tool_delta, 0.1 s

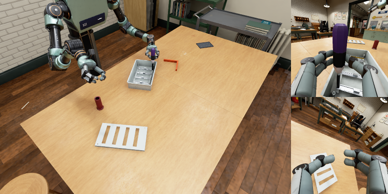R -221 514 598, 61 36 -71, -52 -49 -70, 20, tips 0 -19 129, 12 18 131, -12 18 131. L 51 741 1152, 4 9 -99, -100 1 -4, 24, tips 0 20 146, 12 -21 146, -12 -21 146. Base. Camera 877, -1 72 69, 100 1 0

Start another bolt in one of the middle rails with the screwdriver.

R500500500500500500500t500501500i500500500m500500500 L500500500504500500485t500476489i500518493m500518494
